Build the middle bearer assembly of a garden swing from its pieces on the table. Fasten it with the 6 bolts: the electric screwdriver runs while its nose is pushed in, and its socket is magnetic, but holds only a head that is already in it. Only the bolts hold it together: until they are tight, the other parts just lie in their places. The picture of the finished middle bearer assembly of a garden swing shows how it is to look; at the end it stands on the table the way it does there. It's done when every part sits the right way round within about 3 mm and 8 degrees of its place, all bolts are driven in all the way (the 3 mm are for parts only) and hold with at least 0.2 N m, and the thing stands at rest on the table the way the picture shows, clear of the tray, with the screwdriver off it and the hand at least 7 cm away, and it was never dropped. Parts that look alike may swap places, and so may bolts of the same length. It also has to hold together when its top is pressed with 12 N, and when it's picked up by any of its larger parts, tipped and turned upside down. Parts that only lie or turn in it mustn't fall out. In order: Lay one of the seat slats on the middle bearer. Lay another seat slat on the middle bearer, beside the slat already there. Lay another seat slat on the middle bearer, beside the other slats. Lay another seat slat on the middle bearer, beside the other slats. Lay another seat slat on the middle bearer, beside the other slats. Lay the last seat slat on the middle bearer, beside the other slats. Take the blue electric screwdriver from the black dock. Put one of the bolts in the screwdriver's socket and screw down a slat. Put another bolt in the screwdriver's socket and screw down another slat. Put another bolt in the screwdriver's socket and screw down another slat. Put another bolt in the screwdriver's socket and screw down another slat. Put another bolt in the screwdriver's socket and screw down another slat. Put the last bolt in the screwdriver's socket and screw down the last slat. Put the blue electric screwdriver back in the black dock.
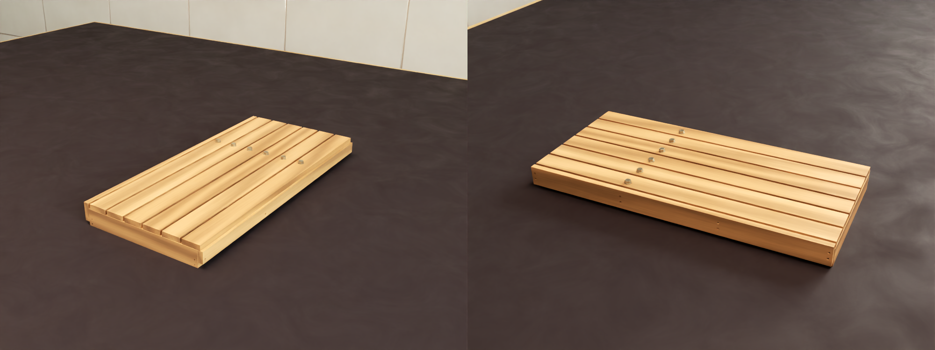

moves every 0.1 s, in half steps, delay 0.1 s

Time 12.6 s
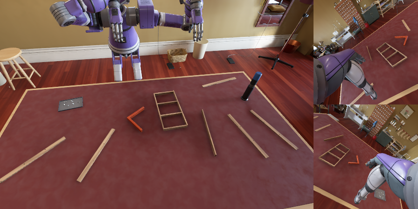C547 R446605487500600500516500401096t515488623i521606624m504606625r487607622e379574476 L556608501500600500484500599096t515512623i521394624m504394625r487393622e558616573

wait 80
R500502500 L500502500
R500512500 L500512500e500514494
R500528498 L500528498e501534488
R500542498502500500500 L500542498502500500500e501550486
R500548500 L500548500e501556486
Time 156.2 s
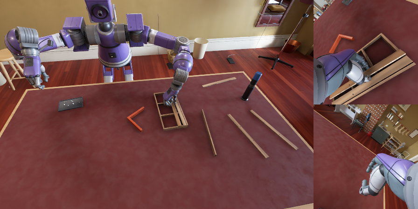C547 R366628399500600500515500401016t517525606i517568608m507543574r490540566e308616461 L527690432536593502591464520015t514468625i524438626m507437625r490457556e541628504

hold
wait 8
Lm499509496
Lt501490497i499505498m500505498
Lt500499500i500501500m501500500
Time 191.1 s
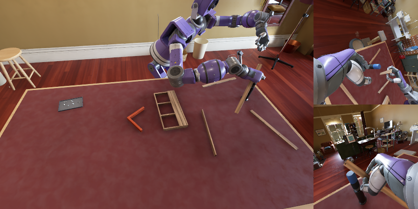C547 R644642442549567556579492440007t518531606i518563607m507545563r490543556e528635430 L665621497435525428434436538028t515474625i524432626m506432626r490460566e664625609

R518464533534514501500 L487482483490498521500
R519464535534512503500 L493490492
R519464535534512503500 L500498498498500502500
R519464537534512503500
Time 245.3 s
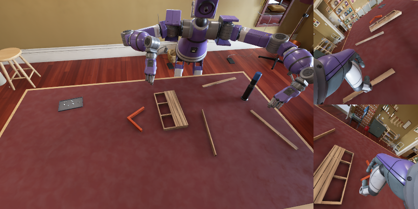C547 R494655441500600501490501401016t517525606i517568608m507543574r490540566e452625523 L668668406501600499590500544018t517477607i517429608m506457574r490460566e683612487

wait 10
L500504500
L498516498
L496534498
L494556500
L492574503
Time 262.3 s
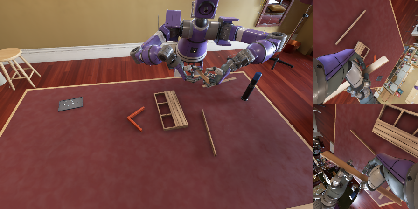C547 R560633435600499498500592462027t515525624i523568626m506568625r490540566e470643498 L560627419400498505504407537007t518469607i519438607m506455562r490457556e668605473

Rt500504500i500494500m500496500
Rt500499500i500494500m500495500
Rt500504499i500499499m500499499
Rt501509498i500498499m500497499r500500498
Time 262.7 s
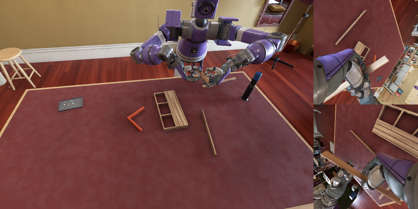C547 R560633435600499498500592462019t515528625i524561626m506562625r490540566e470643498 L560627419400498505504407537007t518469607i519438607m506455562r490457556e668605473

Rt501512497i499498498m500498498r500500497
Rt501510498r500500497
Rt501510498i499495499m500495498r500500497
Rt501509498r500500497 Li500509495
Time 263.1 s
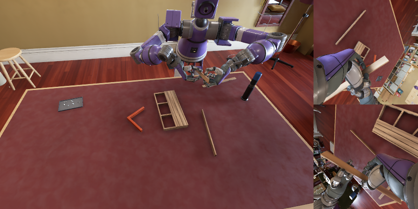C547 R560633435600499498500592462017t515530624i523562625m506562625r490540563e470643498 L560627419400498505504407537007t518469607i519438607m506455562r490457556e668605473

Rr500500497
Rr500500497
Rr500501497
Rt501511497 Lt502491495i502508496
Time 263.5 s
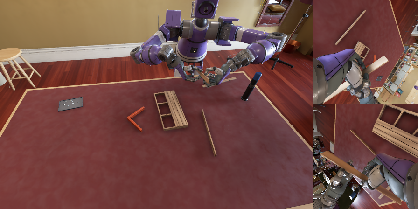C547 R560633435600499498500592462016t515530624i523561625m506561625r490540559e470643498 L560627419400498504504407537007t517468607i518437607m506455562r490457556e668605473

Rt502517495i499492497m499492497r500501498 Lt501496498i501504498
Rt502518494r500501499 Lt500501500i500499500
Rt502519494i499491497m499491497r500501499
Rr500501499 Lt499502500i499498500
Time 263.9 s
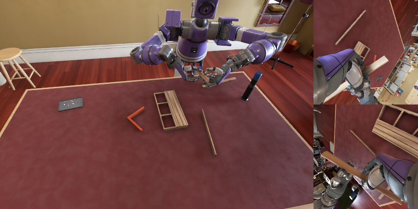C547 R560633435600499498500592462015t515530624i523561625m506561625r490542557e470643498 L560627419400498505504407537007t518469607i518437607m506455562r490457556e668605473

Lt499504500i499497500m500500501
Rm500491496 Lt499506501i499496500m500501505r500502505
Lt500504500m500501506r500502506
Lm500500506r500502506
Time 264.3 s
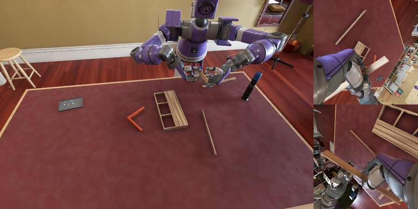C547 R560633435600499498500592462015t515531624i523561625m506561625r490543556e470643498 L560627419400498505504407537013t517473607i517434607m506455564r490458557e668605473

Li500499500m500500506r500501505
Lm500501505
Lm500501504r500500502
hold
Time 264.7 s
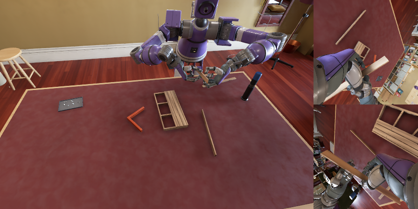C547 R560633435600499498500592462015t515531624i523561625m506561625r490543556e470643498 L560627419400498505504407537015t517474606i517432607m506456572r490460565e668605473

hold
Lr500500501
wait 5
L506498500
L520496499
L542488499
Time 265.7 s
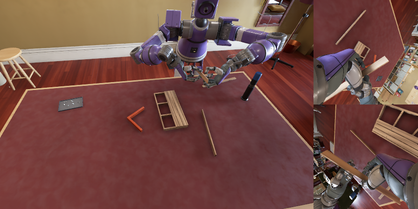C547 R560633435600499498500592462015t515531624i523561625m506561625r490543556e470643498 L561627419400498505504407537015t517474606i517432607m506457574r490460566e669605473

L562480499
L570482501496500496500
L566492503491502491500e535494534
R498502500494500502500 L558502504485502483500
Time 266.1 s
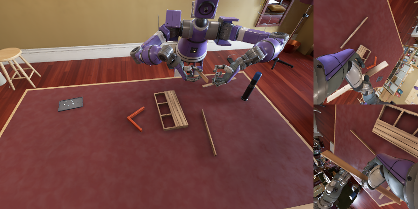C547 R560633435600499498500592462015t515531624i523561625m506561625r490543556e470643498 L573623419400499504503408538015t517474606i517432607m506457574r490460566e676606479

R492508501484500507500 L542512505480502475500
R486514503477498512500t501519494 L534518505478502472500
R482512501469498514500 L534514503476504472500
R482514501465498515500 L534516503476506472500
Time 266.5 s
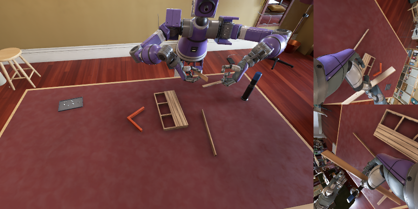C547 R559635435600504499496588452015t515531624i523561625m506561625r490543556e468642501 L584626420401516505488415551015t517474606i517432607m506457574r490460566e681603485

R482512503465498515500m500490496 L534516503478506472500
R482512503465496515500 L534516505478508472500
R482512501467494514500 L533514506478510472500
R482512501467494514500 L533516506480510471500
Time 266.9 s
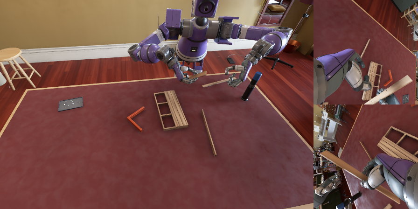C547 R555638435599515498488571430015t514531624i523561625m507561625r490543556e465643507 L592630421408538505474430566015t517474606i517432607m506457574r490460566e683602488

R480512501465494515500 L534516505480510471500
R482512503467492514500t502519494 L533514506480512471500
R484512503469490514500 L531516506480514471500e507494516
R482514501467490514500e485502519 L531518506480514471500
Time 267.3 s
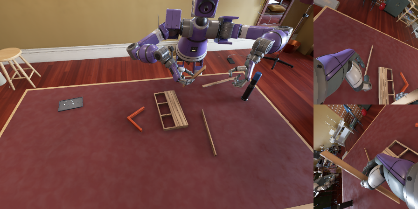C547 R551641436597526498485549414015t514531624i523561625m507561625r490543556e462643512 L599634422418557504467447579015t517474606i517432607m506457574r490460566e686602492

R480510499467490514500 L531516506482514473500
R480510501467488514500 L531518506484516471500
R484518505469488514500 L533524506486518471500
R484514503469486514500i499492498 L534518505486518471500
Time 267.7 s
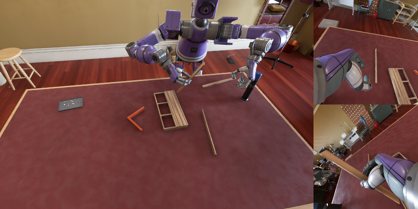C547 R546645436593537498489524404015t515531624i523561625m507561625r490543556e459643517 L607639423433574503468467589015t517474606i517432607m506457574r490460566e687601495

R484510503469484516500t503519494m499490495 L534518505486518471500
R480508503469486516500 L530518504486520473500
R480510503471484514500 L528518504488520473500
R482512503471482514500 L529518506490520471500
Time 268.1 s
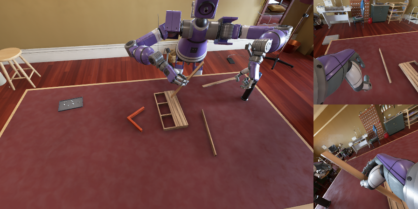C547 R542648437588547498498499400015t515531624i524561626m506560625r490543556e457643522 L615644424451587503476484596015t517474606i517432607m506457574r490460566e689603497

R482514503471482514500t501519494m499491496 L531518508492520471500
R482516503471482514500 L531518508492520471500
R484516503471480516500 L531520506492522473500
R484520503471478516500 L531520506494524470500
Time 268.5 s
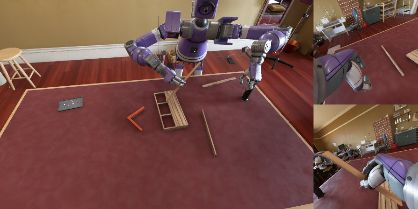C547 R538651438583556498513478403015t515531624i524561626m506560625r490543556e456644525 L623648426472596502488495599015t517474606i517432607m506457574r490460566e691604499

R486520503473478514500 L530518504496522470500
R484516503473478514500 L526516504496520474500
R482514503473478516500 L524516504498518478500
R484514501475478516500 L516510503499510486500
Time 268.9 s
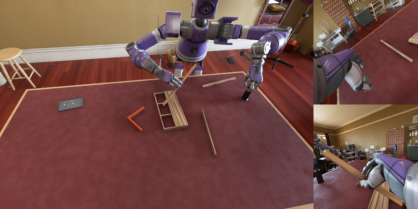C547 R534655438576565498532460414015t515531624i524561626m506560625r490543556e458649525 L630652427494600500505500600015t517474606i517432607m506457574r490460566e692606501

R484512501475476516500 L508504499500504494500
R484512501477474516500
R482512501477474516500 L498500500
R482514501477474516500
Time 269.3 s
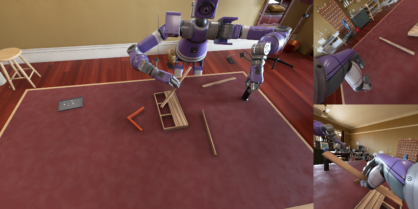C547 R530658439568573498551451430015t515531624i524561626m506560625r490543556e460652523 L633654427500600500511500599015t517474606i517432607m506457574r490460566e692606502

R482514501479474516500 L500500500
R482514503479472516500
R484514503479472516500
R484514503481472515500t501519494e506492477
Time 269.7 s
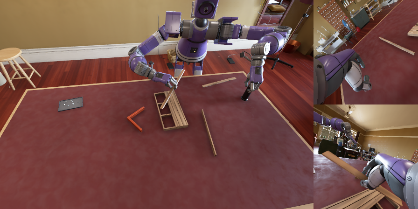C547 R526662439559581498570447451015t515531624i524561626m506560625r490543556e463654519 L633654427500600500510500599015t517474606i517432607m506457574r490460566e692606502

R484514503483472515500
R482512503483470515500
R482514503483470517500
R486512503485474515500
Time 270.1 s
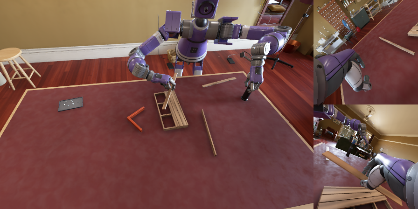C547 R522665440550587498584451476015t515531624i524561626m506560625r490543556e465652514 L633654427500600500510500599015t517474606i517432607m506457574r490460566e692606502

R488510503487476513500
R492508501493484509500
R496504500i498491497
R500500500500498500500t500519494
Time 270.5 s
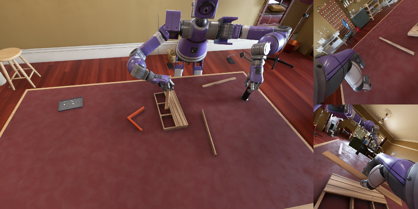C547 R519668441542591497591458496015t515531624i524561626m506560625r490543556e466651510 L633654427500600500510500599015t517474606i517432607m506457574r490460566e692606502

hold
Ri499491497
Rt501519494
hold
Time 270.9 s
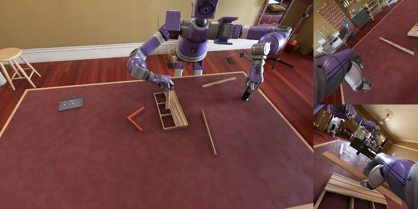C547 R519668441542591497591458496015t514531624i523561626m506560625r490543556e467651509 L633654427500600500510500599015t517474606i517432607m506457574r490460566e692606502

hold
hold
B500498502
B501494507
B502487514
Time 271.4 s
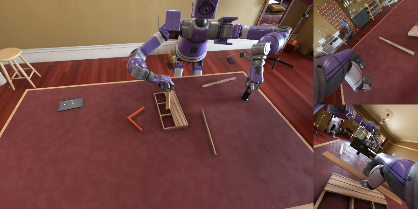C547 R519668440542591498591458497015t515531624i523561625m506560625r490543556e466651509 L633654427500600500510500600015t517474606i517432607m506457574r490460566e692606502

R498502500 B503480520
B503475526
Rm500491497 B504471531
B505468534
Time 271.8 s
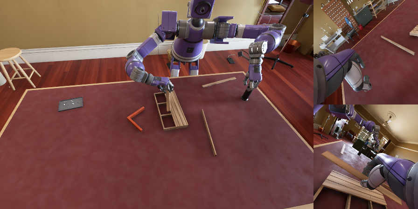C547 R518668436542591500591458503015t515531624i523561625m506560625r490543556e462651502 L632654431500600500503500600015t517474606i517432607m506457574r490460566e687606508

Rm500491496 B505467535
B505468534
B505470532
Rt502519494 B504473529
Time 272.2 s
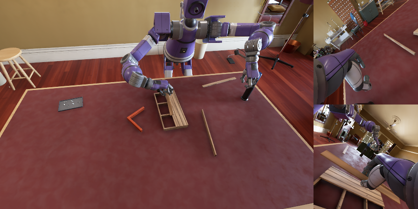C547 R517668430542591505590458513015t514531624i523561625m506561625r490543556e454651490 L631654437500600500493500600015t517474606i517432607m506457574r490460566e678606519

B503477524
B503483518
B502489512
hold
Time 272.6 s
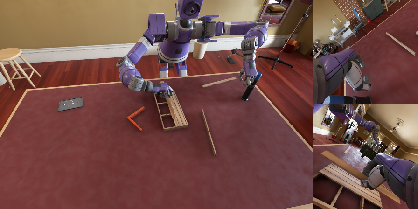C547 R516668425542591508589458519015t514531624i523561625m506561625r490543556e449651480 L630654440500600500486500599015t517474606i517432607m506457574r490460566e670606527

hold
hold
hold
hold
